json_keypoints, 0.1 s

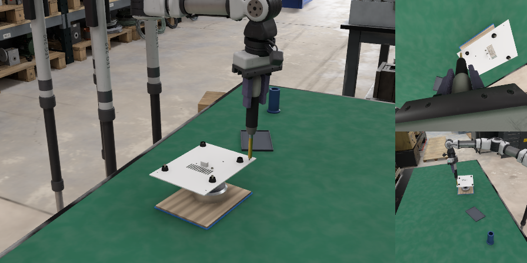R 750 -389 259, -6 4 -100, -50 -87 0, 34. Base. Camera 1157 -1437 670, -43 81 -40, 88 47 -1
{"arm": {"points": [757.4, -393.7, 378.7, 763.4, -365.7, 259.0, 736.5, -412.9, 258.9]}, "base": [0.0, 0.0, 0.000]}

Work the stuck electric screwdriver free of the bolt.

{"arm": {"points": [755.5, -392.5, 376.3, 754.4, -380.2, 256.5, 744.1, -397.9, 256.5]}, "base": [-0.2, -0.1, 0.000]}
